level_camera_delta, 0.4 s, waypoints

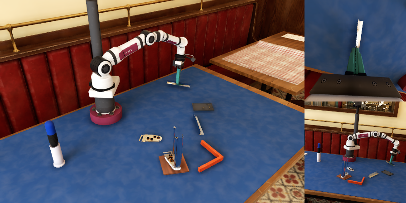R 160 764 1487, -6 98 -17, -36 -18 -92, 0. Camera 804, 0 52 85, 100 0 0

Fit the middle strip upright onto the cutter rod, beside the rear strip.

R469497432482531512500
